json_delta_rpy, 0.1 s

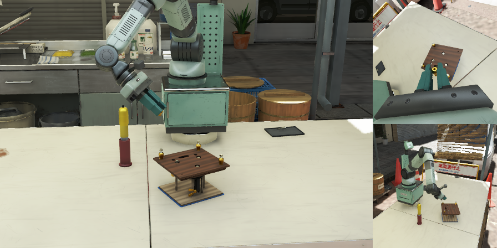R 453 -160 271, 25 71 -66, 84 -50 -22, 16. Camera 1838 -210 707, -94 9 -33, 9 100 1

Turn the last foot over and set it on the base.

{"arm": {"position": {"x": 15.5, "y": 6.4, "z": -10.9}, "rotation": {"roll": 1.6, "pitch": -2.0, "yaw": 2.1}, "grip": 0.00}}
